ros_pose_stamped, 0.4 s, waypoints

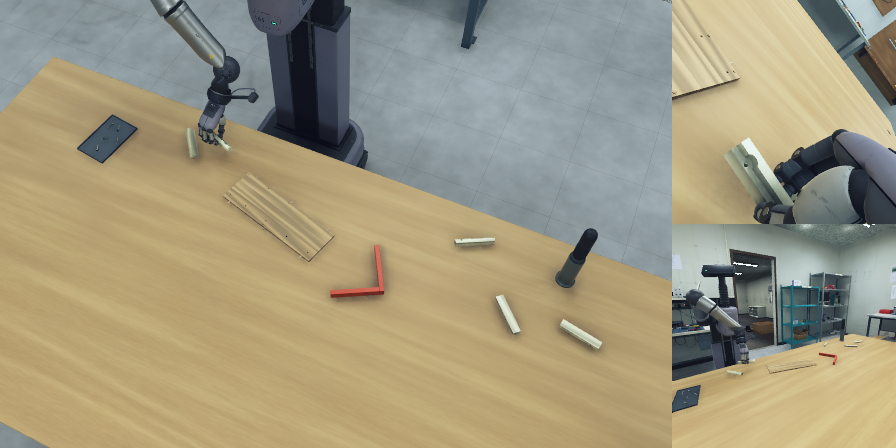R 452 3 51, 0 0 -100, 99 -16 0, 10, tips 12 26 104, 18 50 106, 3 48 105, -11 45 102. Base. Camera 1412 829 1552, -48 -23 -85, -42 91 -1
pose: {position: {x: 0.4519, y: 0.0030, z: 0.0506}, orientation: {x: -0.763, y: -0.647, z: -0.001, w: 0.002}}
gripper: {position: 0.0102}
thumb: {thumb_x: 0.0125, thumb_y: 0.0261, thumb_z: 0.1043}
index: {index_x: 0.0178, index_y: 0.0497, index_z: 0.1058}
middle: {middle_x: 0.0030, middle_y: 0.0481, middle_z: 0.1052}
ring: {ring_x: -0.0107, ring_y: 0.0453, ring_z: 0.1020}
base: {forward: 0.0000, left: 0.0000, turn_left: 0.000}

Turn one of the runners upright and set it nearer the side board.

pose: {position: {x: 0.4309, y: 0.0200, z: 0.0251}, orientation: {x: -0.817, y: -0.577, z: -0.001, w: 0.002}}
gripper: {position: 0.0000}
thumb: {thumb_x: 0.0123, thumb_y: 0.0380, thumb_z: 0.1004}
index: {index_x: 0.0173, index_y: 0.0432, index_z: 0.1034}
middle: {middle_x: 0.0032, middle_y: 0.0467, middle_z: 0.1044}
ring: {ring_x: -0.0103, ring_y: 0.0427, ring_z: 0.1009}
